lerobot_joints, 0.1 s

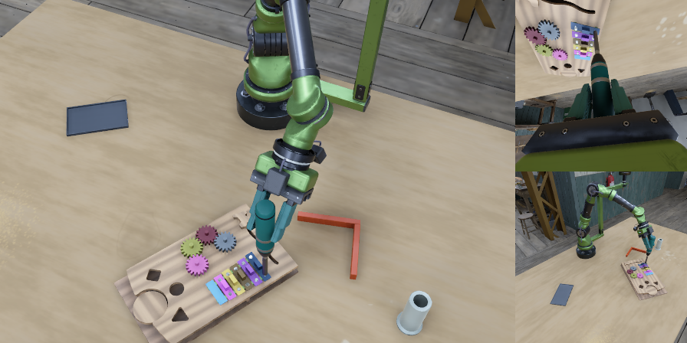R joints -28 16 5 105 -51 44 54, 457 191 197, 58 -8 -81, 11 99 -1, 37. Camera 936 397 993, -57 -26 -78, -42 91 0
{"j1.pos": -28.1, "j2.pos": 15.7, "j3.pos": 4.6, "j4.pos": 104.7, "j5.pos": -51.5, "j6.pos": 44.1, "j7.pos": 54.3, "grip.pos": 39}

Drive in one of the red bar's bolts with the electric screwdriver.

{"j1.pos": -27.8, "j2.pos": 15.0, "j3.pos": 4.7, "j4.pos": 106.0, "j5.pos": -51.4, "j6.pos": 42.1, "j7.pos": 54.4, "grip.pos": 0}
